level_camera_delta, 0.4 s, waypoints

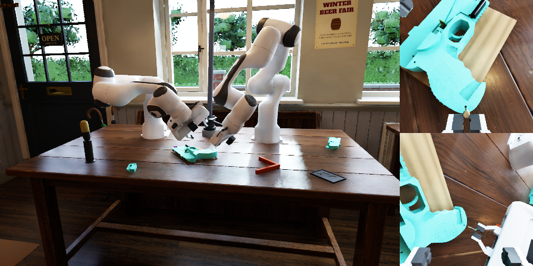R -16 330 1308, 58 73 36, 76 -64 10, 74. L 78 394 1296, -51 80 33, 53 -1 85, 6. Camera 474, -1 25 97, 100 2 0

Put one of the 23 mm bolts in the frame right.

R500499500 L500503500500500500494
